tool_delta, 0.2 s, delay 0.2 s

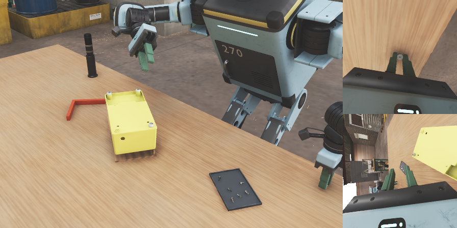R -74 395 985, 21 45 -87, -52 80 29, 28. L 434 642 716, 0 100 1, 71 -1 71, 16. Base. Camera 656, 0 51 86, 100 0 0

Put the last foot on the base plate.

R505445537535501534500 L500500500500500500495 B500500500
